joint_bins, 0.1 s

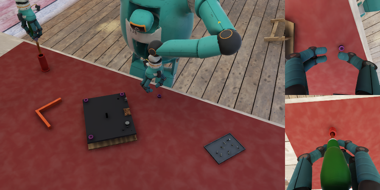R joints 48 103 -41 101 102 -83 -73, 383 -496 226, 0 0 -100, 1 100 0, 12, tips 0 -16 144, 12 19 146, -12 7 146. L joints 84 58 -93 131 -111 71 -118, 312 147 64, 2 0 -100, -85 53 -2, 24, tips 0 21 129, 12 -21 131, -12 -20 131. Torso joints 475. Base. Camera 1147 494 918, -64 -31 -70, -44 90 1

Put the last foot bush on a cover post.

128 128 128 128 128 128 128 0 128 128 128 128 128 128 128 128 128 122 131 124 129 120 125 127 50 128 128 128 128 128 128 128 128 128 128 128 128 128
